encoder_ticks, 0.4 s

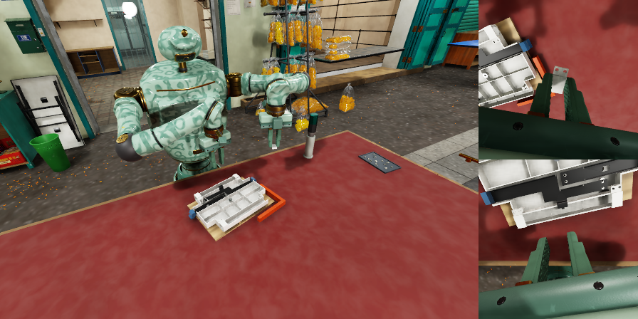R joints 92 9 -71 100 133 -139 -53, 458 12 133, 0 -1 -100, 25 -97 1, 25. L joints 111 50 -83 109 137 -120 80, 511 229 184, 4 -3 -100, 33 94 -2, 17. Torso joints 199. Base. Camera 1128 -167 598, -77 31 -55, 40 91 -5
3096,2145,1235,3189,3562,462,1446,25,3307,2619,1102,3283,3607,682,2961,17,199,0,0,2048

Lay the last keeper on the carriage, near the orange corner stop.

3095,2146,1236,3189,3562,462,1446,25,3260,2449,1055,3094,3498,770,3103,0,199,0,0,2048
